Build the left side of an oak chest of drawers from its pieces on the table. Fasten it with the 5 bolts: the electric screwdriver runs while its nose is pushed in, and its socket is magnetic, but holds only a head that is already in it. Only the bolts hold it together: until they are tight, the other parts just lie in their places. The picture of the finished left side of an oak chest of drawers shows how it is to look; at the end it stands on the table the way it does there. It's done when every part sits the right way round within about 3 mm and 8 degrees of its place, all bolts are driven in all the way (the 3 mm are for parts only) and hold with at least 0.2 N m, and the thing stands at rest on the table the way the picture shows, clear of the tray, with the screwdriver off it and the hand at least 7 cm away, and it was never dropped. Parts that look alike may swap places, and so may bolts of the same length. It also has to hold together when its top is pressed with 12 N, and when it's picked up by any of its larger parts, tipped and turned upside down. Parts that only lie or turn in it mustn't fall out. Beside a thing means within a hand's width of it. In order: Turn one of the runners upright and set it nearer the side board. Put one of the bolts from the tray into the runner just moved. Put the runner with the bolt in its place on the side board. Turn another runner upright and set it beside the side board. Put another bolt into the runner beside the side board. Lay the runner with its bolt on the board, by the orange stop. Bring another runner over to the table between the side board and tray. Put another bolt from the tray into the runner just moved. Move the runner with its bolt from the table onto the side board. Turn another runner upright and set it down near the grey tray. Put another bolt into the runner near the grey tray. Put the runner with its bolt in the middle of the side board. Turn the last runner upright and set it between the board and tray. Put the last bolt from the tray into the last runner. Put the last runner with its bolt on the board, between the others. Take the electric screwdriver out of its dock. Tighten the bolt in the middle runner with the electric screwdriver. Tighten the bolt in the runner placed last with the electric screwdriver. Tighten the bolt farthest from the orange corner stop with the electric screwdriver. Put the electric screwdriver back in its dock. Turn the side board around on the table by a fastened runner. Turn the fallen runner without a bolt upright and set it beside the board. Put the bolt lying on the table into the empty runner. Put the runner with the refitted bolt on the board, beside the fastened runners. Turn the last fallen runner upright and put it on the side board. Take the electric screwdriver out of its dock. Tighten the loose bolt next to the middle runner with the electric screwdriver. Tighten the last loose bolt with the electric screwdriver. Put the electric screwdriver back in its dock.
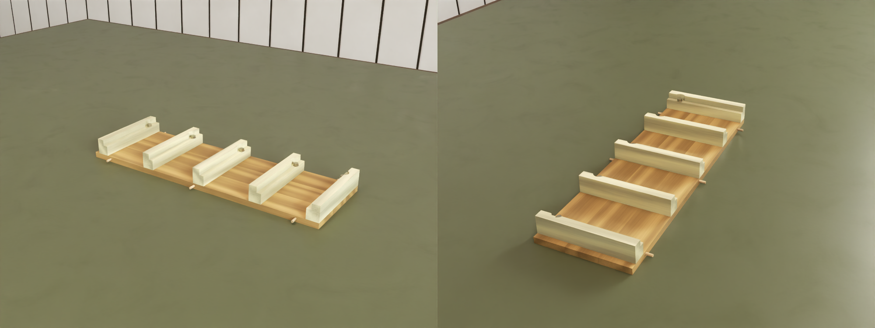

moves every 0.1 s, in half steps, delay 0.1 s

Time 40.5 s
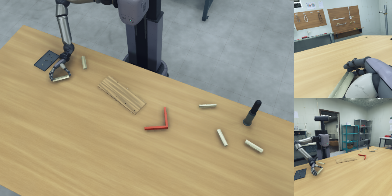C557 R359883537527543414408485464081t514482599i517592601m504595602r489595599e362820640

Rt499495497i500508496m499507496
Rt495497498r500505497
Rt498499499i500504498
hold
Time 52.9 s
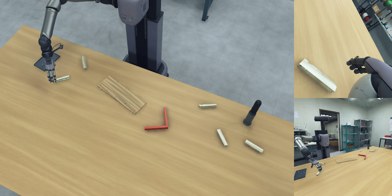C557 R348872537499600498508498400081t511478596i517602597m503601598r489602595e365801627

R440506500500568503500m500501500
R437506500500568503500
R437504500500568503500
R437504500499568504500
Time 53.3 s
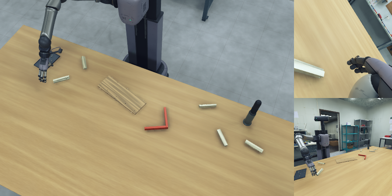C557 R338874538497600500471499404081t513477596i517602596m503602598r489602594e368794621

R437504500499568504500
R438504499500566503500
R443504500500564503500
R451504498500558503500e527514448
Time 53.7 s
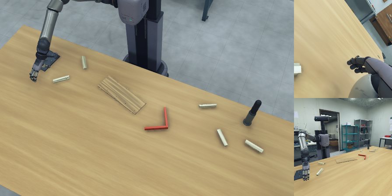C557 R327875539496600501434499425081t513477596i517602596m503603598r489602594e375791610

R458504499500552503500
R467502500502544501500
R476502502502538501500
R484500501502530501500
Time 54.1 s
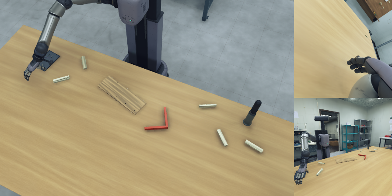C557 R322876539496600503418499443081t513477596i517602596m503603598r489602594e378794604

R492500501500522503500
R497498500
hold
R503496500500502500500
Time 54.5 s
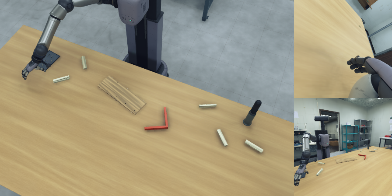C557 R320876539496600504412498453081t513477596i517602596m503603598r489602594e379795601

R502498501
hold
hold
hold
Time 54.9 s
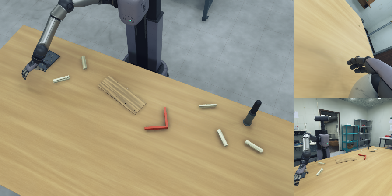C557 R320876539496600504412499453081t513477596i517602596m503603598r489602594e379796601

B498507500
B494520500
B489534500
B485545500
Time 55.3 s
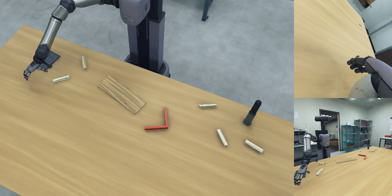C557 R327877538497600504412499453081t513477596i517602596m503603598r489602594e387795600

B483552499
B483554499
B484551500
B486542500
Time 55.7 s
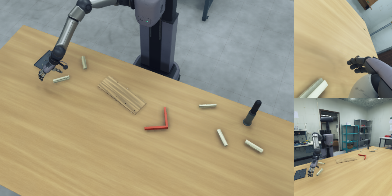C557 R352876535496600504412498453081t513477596i517602596m503603598r489602594e411796598

B490530500
B495516500
hold
hold
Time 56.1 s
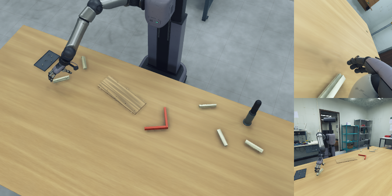C557 R360876534496600504411498453081t513477596i517602596m503603598r489602594e419796596

hold
hold
hold
hold
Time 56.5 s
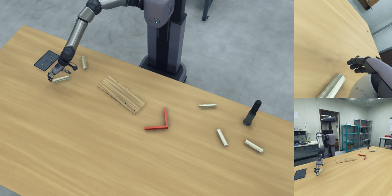C557 R360876534496600504412498453081t513477596i517602596m503603598r489602594e419796597

hold
hold
hold
hold
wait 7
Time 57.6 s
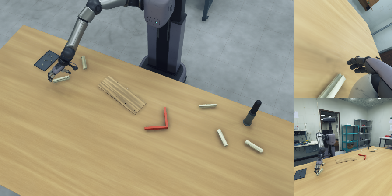C557 R360876534496600504412499453081t513477596i517602596m503603598r489602594e419796597

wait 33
R502500501
R500510503
R500520503
R502530501
R503532500
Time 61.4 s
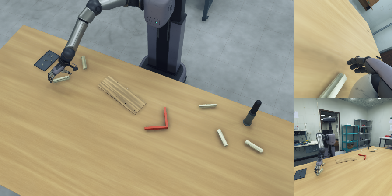C557 R360879534496600504412499453081t513477596i517602596m503603598r489602594e419797596

R503528500
R503520502
R503510502
hold
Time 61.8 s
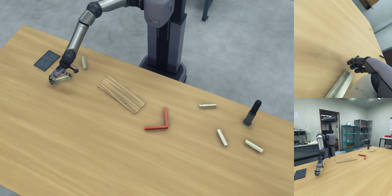C557 R360883534496600504411499454081t513477596i517602596m503603598r489602594e419800595

hold
Rt500503502i500495503m500494503r500495503
Rt500505503m500494504
Rt500505503i500495503m500494503r500495503
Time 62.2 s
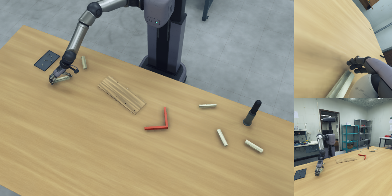C557 R360884534496600504411499453081t513479598i517598598m503598600r489599597e419800595

Ri500496503m500495503r500496503
Rt500502501r500496503
Ri500497502
Rt500502501m500499500
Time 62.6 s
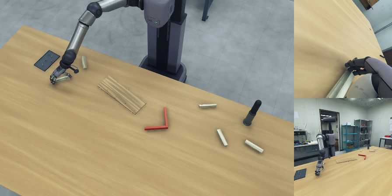C557 R360884534496600504412499453081t513483600i517595601m503595603r489594600e419800595

Rm500499500r500498501
Rt500503501i500497501m500498501r500495502
Rt500503501
Rt500505502i500496502m500496502r500499500
Rm500496501
Rm500495501
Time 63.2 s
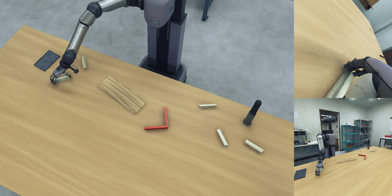C557 R360883534496600504412498453081t513484601i517590603m503594604r489592601e419800595

Rt499503501m500496501r501500500
Rt499502500
Rt499501500i500501500m500497501
hold
Rt499500500m501497501
R500498503494500498500r499500500
R499498504486500495500
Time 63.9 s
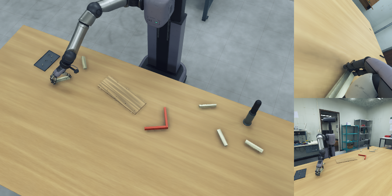C557 R360883534496600504412498453081t513484600i517590604m503594604r490593601e419800595

R497496508476500492500
R496494509467500490500
R496492512460500487500i500501499
R498492513456500485500
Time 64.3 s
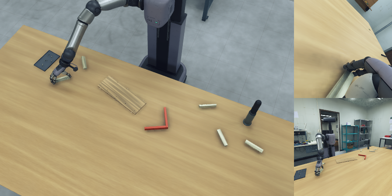C557 R359883535501599487411495454081t513484600i517590604m504594604r489593601e417797599

R499492514455500484500
R499494514452500484500t500501500m499498500
R498494513452500484500
R498494513452500484500
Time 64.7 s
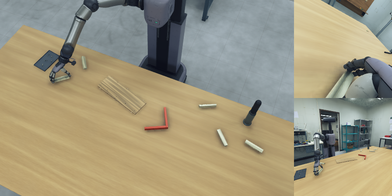C557 R359883536509593465411492455081t513484600i517591603m503594604r489593601e414796604

R498496513452500484500t499502501i500499501m500497501
R496498515452500484500t499505502i500497501m501496501
R498498513452500484500
R498500513454500485500t499504501
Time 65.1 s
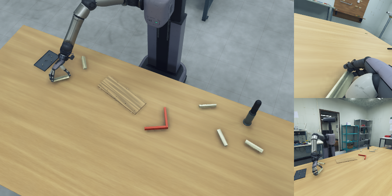C557 R359882537518577439410488458081t513485601i517588604m503594604r489593600e409800611

R498500513454500485500t499502500i500501500
R499502512456500485500t498501500m500496501
R499502512461500486500t498500500r501499500
R500502510464500488500t499500500i500501500
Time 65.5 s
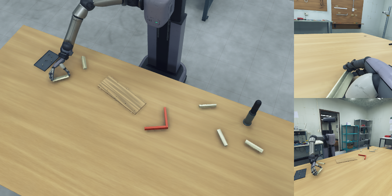C557 R358882538523558422409486462081t513485601i517590604m504593604r489594600e406807616

R500502507470500490500t499500500m499498501
R501502506476500492500r500500501
Ri500499500m500499500r499500500
R502500501492500497500t500499500i500499500m500501499r500501500
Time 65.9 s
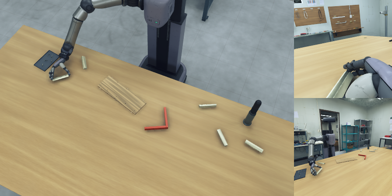C557 R358882538526546415408485464081t513485601i517591604m504593604r490594600e406812617

Rt500498499i500502499m500502499r500502498
Rt499497498i500504498m500504498r500504497
Rt499496497i500505497m500504497r500505497
Rt501494496i500510493m500507494r500507496
